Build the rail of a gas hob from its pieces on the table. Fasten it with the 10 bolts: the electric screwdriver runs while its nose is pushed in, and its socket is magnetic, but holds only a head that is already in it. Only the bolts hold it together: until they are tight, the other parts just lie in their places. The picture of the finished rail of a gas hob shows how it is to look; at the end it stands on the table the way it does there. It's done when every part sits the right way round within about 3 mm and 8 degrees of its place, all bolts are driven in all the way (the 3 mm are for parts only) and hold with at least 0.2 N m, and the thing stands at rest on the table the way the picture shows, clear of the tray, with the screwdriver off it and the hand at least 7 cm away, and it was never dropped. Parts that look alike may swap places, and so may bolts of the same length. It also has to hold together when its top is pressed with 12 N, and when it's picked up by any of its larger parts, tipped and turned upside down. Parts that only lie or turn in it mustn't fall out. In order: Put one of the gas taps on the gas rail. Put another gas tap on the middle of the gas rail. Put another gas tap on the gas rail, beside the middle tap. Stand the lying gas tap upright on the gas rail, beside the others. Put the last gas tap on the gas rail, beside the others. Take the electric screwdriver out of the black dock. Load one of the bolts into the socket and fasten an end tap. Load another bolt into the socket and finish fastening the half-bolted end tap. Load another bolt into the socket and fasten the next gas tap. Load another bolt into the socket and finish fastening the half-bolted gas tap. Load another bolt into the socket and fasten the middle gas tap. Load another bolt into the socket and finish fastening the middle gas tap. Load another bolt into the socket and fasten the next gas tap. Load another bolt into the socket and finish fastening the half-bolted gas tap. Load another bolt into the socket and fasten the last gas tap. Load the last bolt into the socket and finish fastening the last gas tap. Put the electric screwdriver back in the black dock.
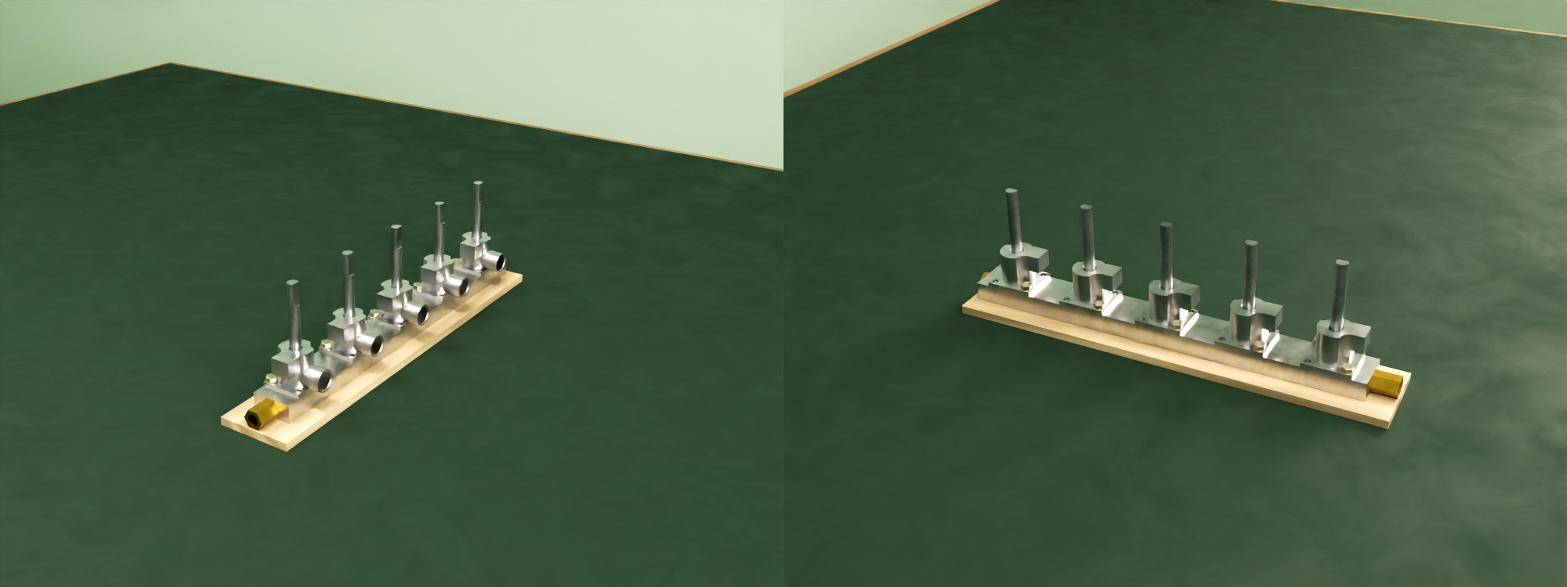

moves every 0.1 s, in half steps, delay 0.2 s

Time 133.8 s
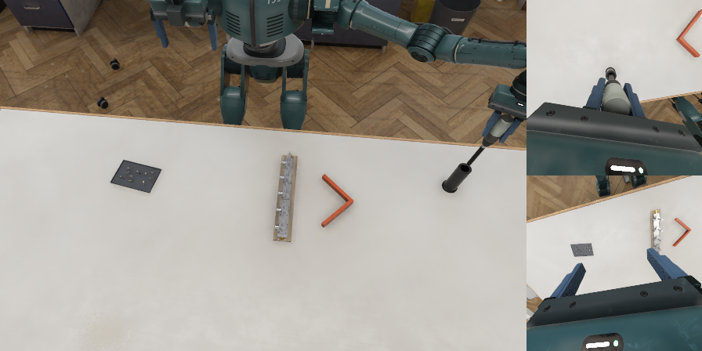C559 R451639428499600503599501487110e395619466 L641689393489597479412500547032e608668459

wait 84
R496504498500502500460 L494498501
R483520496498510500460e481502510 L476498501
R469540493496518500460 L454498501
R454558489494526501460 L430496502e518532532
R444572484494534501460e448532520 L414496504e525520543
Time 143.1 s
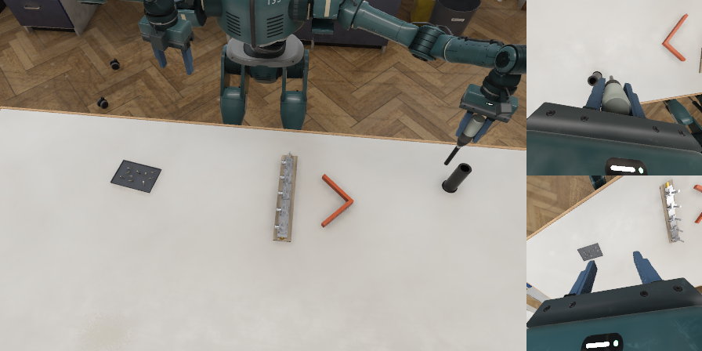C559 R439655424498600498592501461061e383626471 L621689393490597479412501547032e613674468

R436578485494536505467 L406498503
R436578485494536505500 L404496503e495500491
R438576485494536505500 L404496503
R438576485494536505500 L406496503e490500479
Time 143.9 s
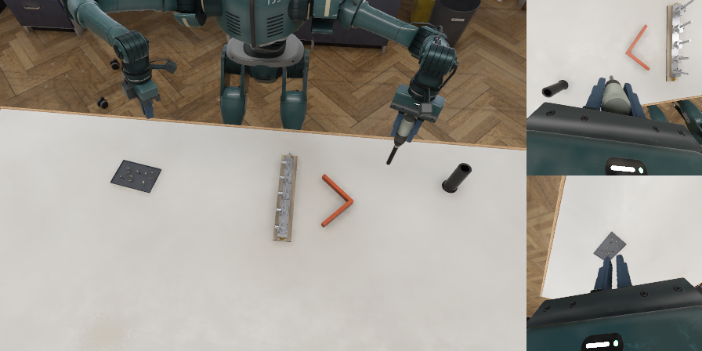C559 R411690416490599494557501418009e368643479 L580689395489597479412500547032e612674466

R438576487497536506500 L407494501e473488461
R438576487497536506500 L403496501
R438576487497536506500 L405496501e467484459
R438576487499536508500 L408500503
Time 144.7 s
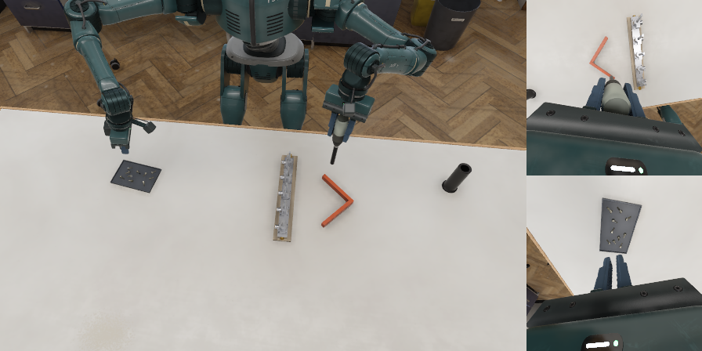C559 R383724410478597501505502400009e365654478 L538689395489597479412500547032e598670448

R442574489501534506500 L405496501e443472460
R451566492501530506500 L407496501
R471554495500518504500 L405498501
R490540497 L403498501
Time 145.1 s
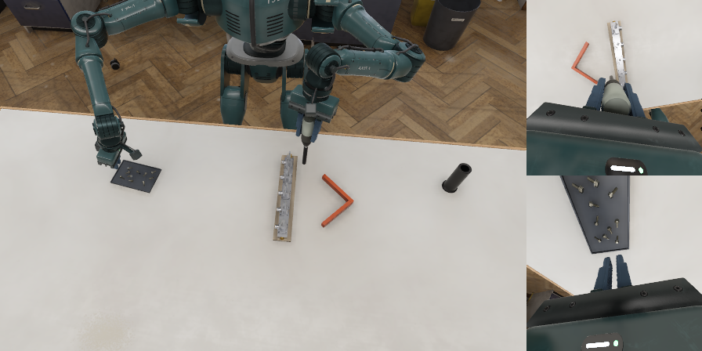C559 R370741407474596508477502403009e368662473 L517689395489597479412500547032e586666438

R498518498 L404494503
R500504500498500500500 L406496505
L404498503e419484481
Re498500500 L406498503
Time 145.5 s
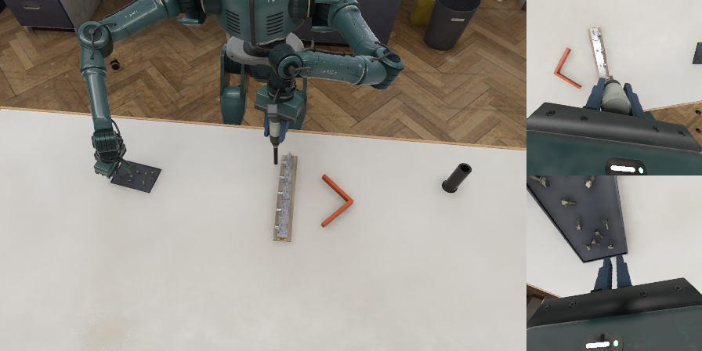C559 R365750406473596510469501405009e371666470 L496688395489597479412500547032e569664430

L412498502e422486491
L424500501
L450502502
L474512501
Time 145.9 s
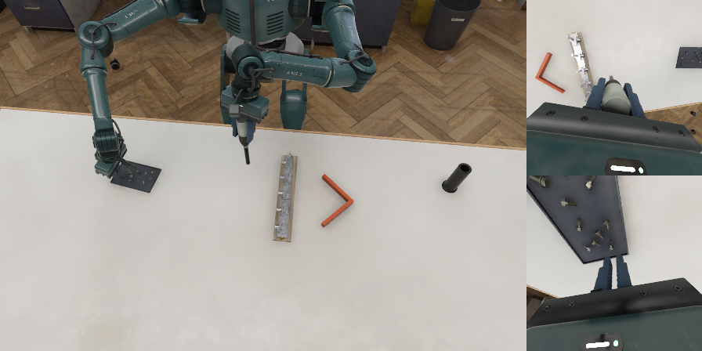C559 R366750406473596510469501405009e371666470 L475688396489597479412500547032e550662427

R500500500 L490508499
hold
hold
hold
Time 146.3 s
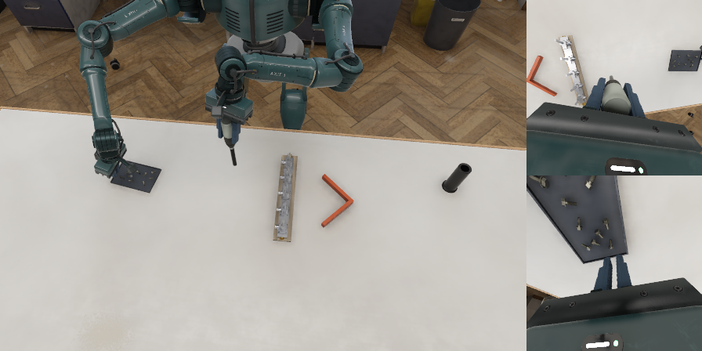C559 R366750406473596510469501405009e371666470 L468690396489597479412500547032e544661426

hold
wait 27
R500492500500502500500
R500480502500506500500
R502478504500516500500
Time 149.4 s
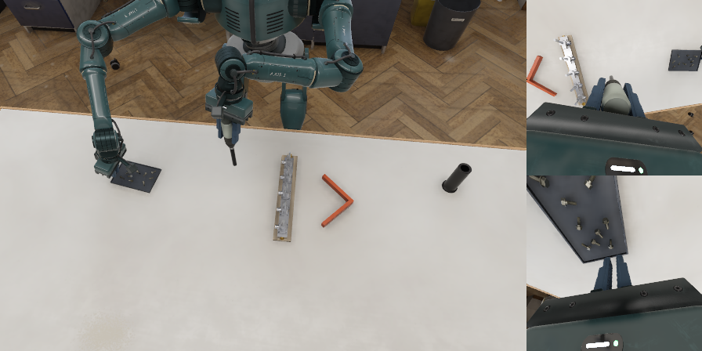C559 R366750406473596510469501405009e371666470 L468690396489597479412500547032e544661426

R505488506500528500500
R507498507500534500500
R507500509500536498500
R507500507500536498500
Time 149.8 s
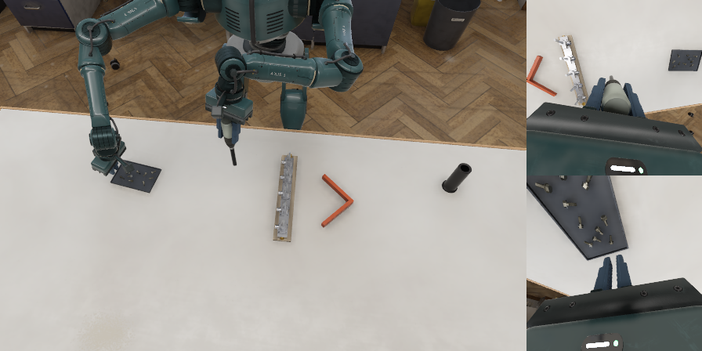C559 R366746407474596513458501409009e371664470 L468690396489597479412500547032e544661426

R507500507500536500500
R507500507500538500500
R507500507498538498500
R507500507498536500500
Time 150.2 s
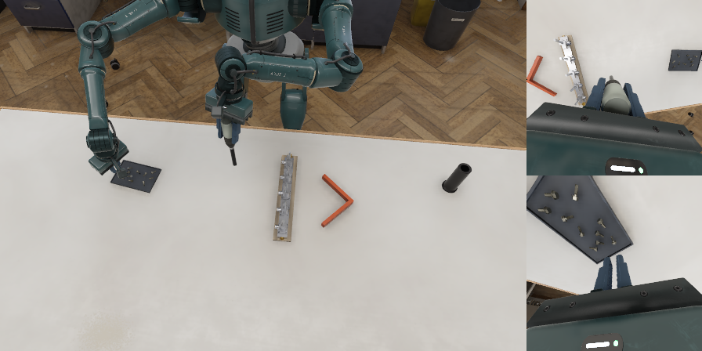C559 R367746408479596519435501424009e372666468 L468690396489597479412500547032e544661426

R507500505500536500500
R507500505500536498500
R507498507500536498500
R507498507498538500500
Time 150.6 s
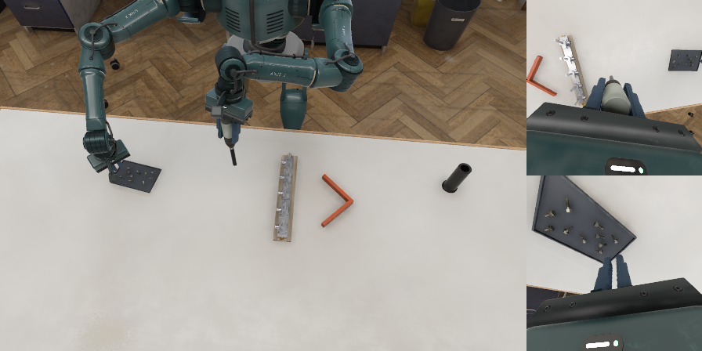C559 R368746409486596523416501446009e373667468 L468690396489597479412500547032e544661426

R507500505498538500500
R507500505498536500500
R507500505500536500500
R507500505500536500500
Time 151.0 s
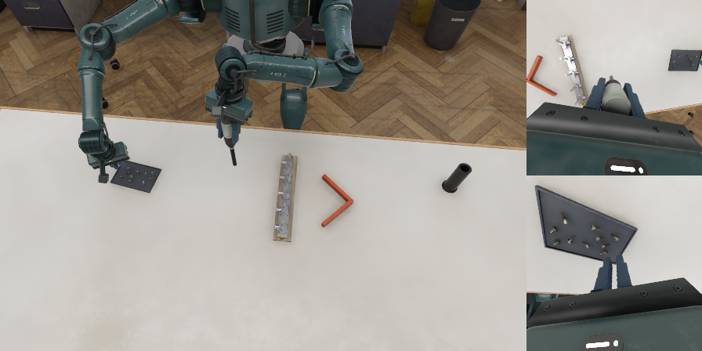C559 R369746411493596525404501471009e372667468 L468690396489597479412500547032e544661426

R509500505498536500500
R507500505498536500500
R509500505498536498500
R507500505500536500500e495494507
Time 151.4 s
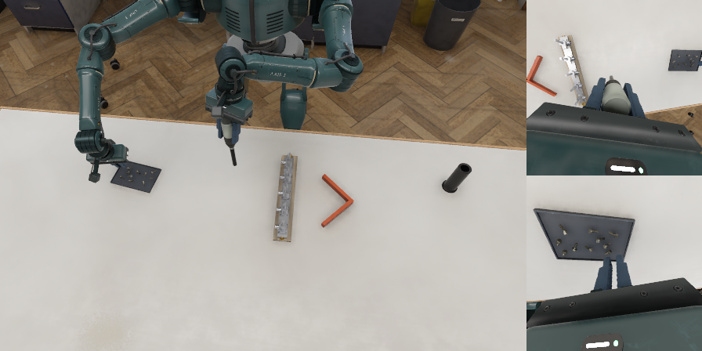C559 R370746412500597526400501499009e371668469 L468690396489597479412500547032e544661426

R507500505500536500500
R508498503498536500500
R506498503498538500500
R506500503498538500500
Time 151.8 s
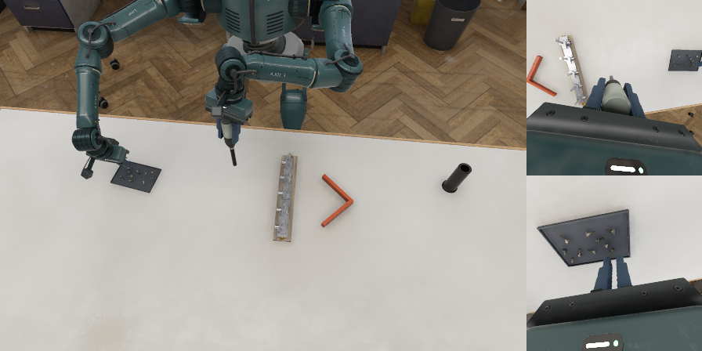C559 R372746414507597524404501527009e370667471 L468690396489597479412500547032e544662426

R506500503500536500500
R506500503500536500500
R506500503498536500500
R507500505498536500500
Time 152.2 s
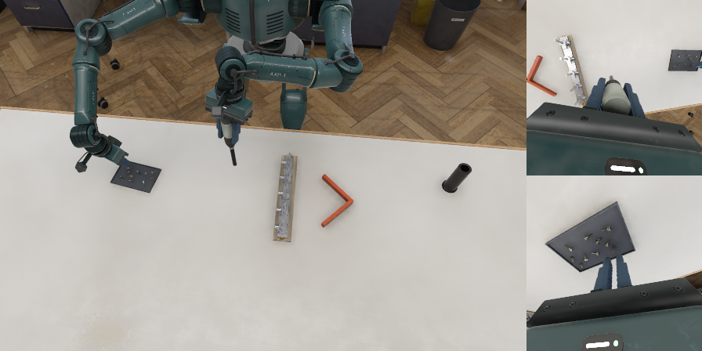C559 R373746415513597520415501553009e368667474 L468690396489597479412500547032e544661426

R506498503498536500500
R506498503500536500500
R504500504500536500500
R502510504500528500500
